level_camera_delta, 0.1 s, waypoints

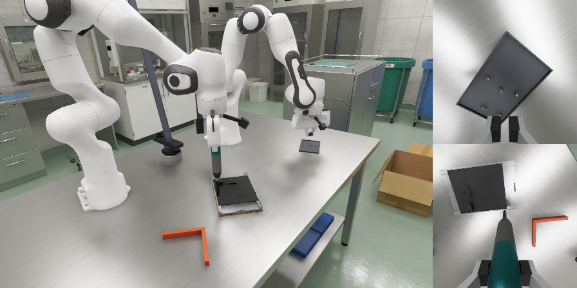R -23 331 743, 0 100 1, 2 1 -100, 31. L 453 516 1232, -4 100 -5, -97 -5 -25, 8. Camera 585, -2 41 91, 100 5 0

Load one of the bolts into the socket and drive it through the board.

R500499500500501499469 L503509505504498497501
